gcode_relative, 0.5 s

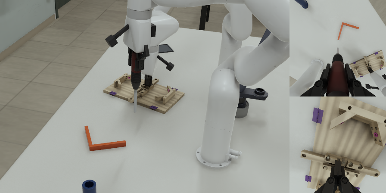R 388 -38 65, -1 -2 -100, 0 100 -2, 0. L 351 333 335, 2 3 -100, 70 -71 0, 34. Camera 65 1464 896, 19 -84 -51, -97 -24 4

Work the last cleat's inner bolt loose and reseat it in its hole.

T1 G91 G1 X0.2 Y-0.6 Z4.6 A0.0 B0.0 C0.0 S11.0
T2 G91 G1 X0.0 Y0.0 Z0.0 A0.0 B0.0 C0.0 S0.0
